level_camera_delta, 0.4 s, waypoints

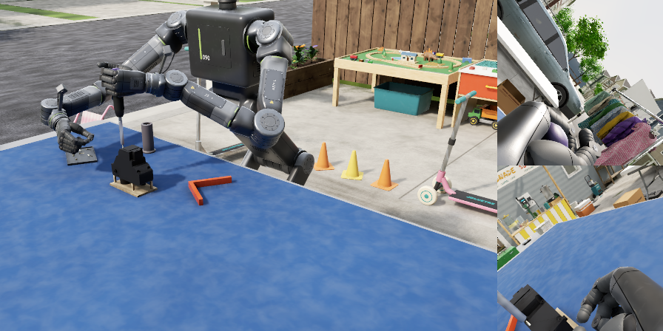R -481 550 1541, 92 35 -18, -20 0 -98, 0, tips 18 37 106, 19 57 108, 6 44 74, -10 40 66, -21 39 60. L -435 327 1530, -93 -14 33, 32 10 94, 0, tips 37 -64 103, 19 -34 72, 5 -33 71, -9 -30 67, -22 -31 61. Base. Camera 1423, 0 38 93, 100 0 0

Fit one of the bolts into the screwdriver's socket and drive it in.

R501510481502501512500t500501500i500499500m500500500r500500500l500500500 L501528499500499499500t498498499i502488485m500489489r500489486l499490486 B500500500
